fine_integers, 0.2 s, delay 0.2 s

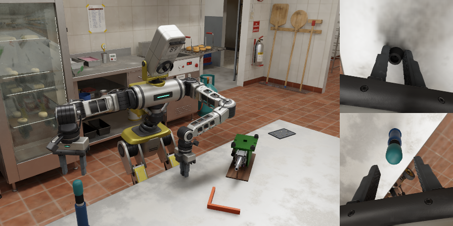R 437 -583 253, 0 0 -100, -65 -76 0, 56. L 364 -49 13, 0 -1 -100, 100 -1 0, 23. Base. Camera 1355 -812 798, -77 53 -35, 57 82 -1
43744,-58264,25285,-29459,10873,63,5607,36380,-4872,1278,22313,22057,-125,2307,0,0,0

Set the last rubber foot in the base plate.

43725,-58237,25271,-29459,10873,63,5607,36257,-3915,3730,22169,22189,-126,0,0,-2,-3
